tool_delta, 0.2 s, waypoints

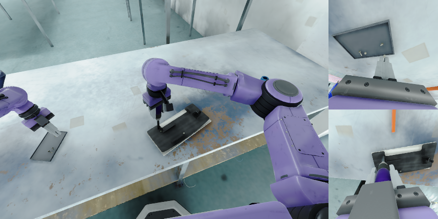R -28 483 368, -2 100 3, 79 0 62, 37. L -501 598 333, 34 92 -19, 49 0 87, 2. Base. Camera 643, 0 78 62, 100 0 0

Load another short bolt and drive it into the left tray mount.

R500500499500500500464 L500500500500500500503 B500500500
